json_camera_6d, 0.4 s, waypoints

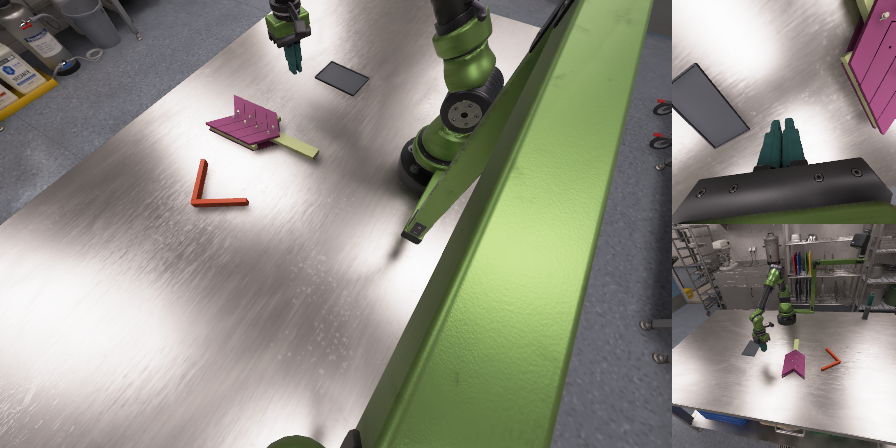R -114 -438 668, 0 40 92, -81 53 -23, 6. Camera 1282, 0 -40 -92
{"arm": {"position": [-0.114, -0.438, 0.668], "rotation": [0.582, 0.744, -0.327, -0.813, 0.533, -0.234], "gripper": 0.006}}

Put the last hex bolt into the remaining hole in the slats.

{"arm": {"position": [-0.137, -0.404, 0.650], "rotation": [0.059, 0.823, -0.564, -0.998, 0.057, -0.022], "gripper": 0.004}}
